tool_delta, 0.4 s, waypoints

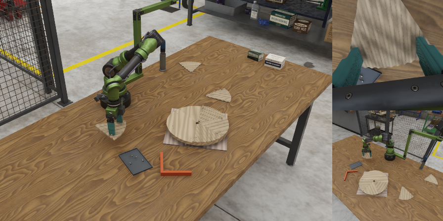R -220 997 1311, 0 100 -1, 24 0 97, 88. Camera 1079, 1 57 82, 100 -2 0

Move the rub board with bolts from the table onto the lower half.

R454538497500500466505
